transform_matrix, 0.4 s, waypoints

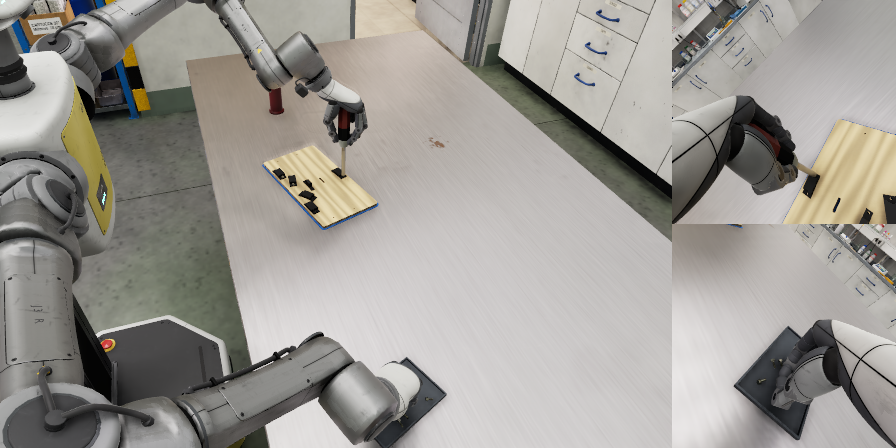R 525 -487 6, -2 3 -100, 84 54 0, 0, tips 19 44 122, 20 56 123, 6 47 80, -11 43 71. L 662 140 131, -3 1 -100, -97 26 3, 19, tips 15 -30 133, 26 -64 135, 6 -67 134, -11 -46 60. Base. Camera 327 -848 794, 22 70 -67, 95 -30 0
right matrix: -0.541 0.841 -0.022 0.525 0.840 0.542 0.030 -0.487 0.037 -0.002 -0.999 0.006; gripper: 0.000; thumb: 0.019 0.044 0.122; index: 0.020 0.056 0.123; middle: 0.006 0.047 0.080; ring: -0.011 0.043 0.071
left matrix: -0.258 -0.966 -0.031 0.662 -0.966 0.258 0.005 0.140 0.003 0.031 -1.000 0.131; gripper: 0.019; thumb: 0.015 -0.030 0.133; index: 0.026 -0.064 0.135; middle: 0.006 -0.067 0.134; ring: -0.011 -0.046 0.060
base: 0.000 0.000 0.000

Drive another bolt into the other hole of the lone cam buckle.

right matrix: -0.541 0.841 -0.024 0.524 0.840 0.542 0.029 -0.487 0.037 -0.004 -0.999 0.003; thumb: 0.019 0.048 0.120; index: 0.020 0.053 0.121; middle: 0.007 0.047 0.075; ring: -0.011 0.043 0.067
left matrix: -0.259 -0.966 -0.030 0.661 -0.966 0.259 0.005 0.142 0.003 0.030 -1.000 0.131; gripper: 0.004; thumb: 0.005 -0.057 0.123; index: 0.024 -0.053 0.131; middle: 0.007 -0.055 0.128; ring: -0.011 -0.045 0.061
